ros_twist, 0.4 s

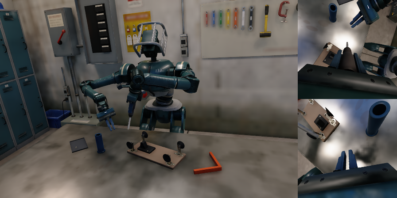R 453 -160 90, 28 48 -83, 65 -74 -21, 10. L 482 8 245, -17 -37 -91, -97 -9 21, 35. Base. Camera 1493 541 677, -87 -36 -32, -35 93 -10

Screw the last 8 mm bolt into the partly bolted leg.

right_twist: {linear: {x: 0.074, y: -0.092, z: -0.019}, angular: {x: 0.16, y: 0.85, z: -1.44}}
right_gripper: {position: 0.010}
left_twist: {linear: {x: -0.038, y: 0.109, z: 0.057}, angular: {x: 0.75, y: -0.20, z: 0.78}}
left_gripper: {position: 0.000}
cmd_vel: {linear: {x: 0.000, y: 0.000}, angular: {z: 0.000}}
